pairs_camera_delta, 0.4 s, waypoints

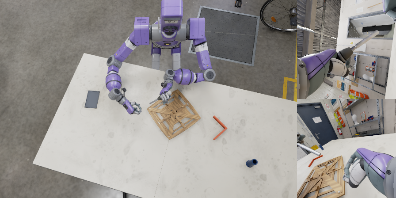R -52 72 1692, 83 9 55, 16 90 -40, 0, tips 18 40 105, 20 53 107, 7 45 63, -10 43 56. L 133 35 1534, 34 93 -14, 64 -13 75, 0, tips 35 -64 102, 20 -39 67, 6 -38 66, -10 -35 60. Base. Camera 1689, -3 -40 -92

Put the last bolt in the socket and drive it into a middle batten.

R: position x=+0 y=+0 z=+0 thumb thumb_x=+0 thumb_y=+3 thumb_z=-1 index index_x=+0 index_y=-3 index_z=-2 middle middle_x=+0 middle_y=+0 middle_z=+0 ring ring_x=+0 ring_y=+0 ring_z=+0 | L: position x=-10 y=+2 z=+2 rotation rx=-3.8 ry=+3.0 rz=+3.5 thumb thumb_x=-1 thumb_y=+0 thumb_z=+0 index index_x=+1 index_y=-8 index_z=-8 middle middle_x=-1 middle_y=-8 middle_z=-6 ring ring_x=-1 ring_y=-8 ring_z=-6 | base forward=+0 left=+0 turn_left=+0.0
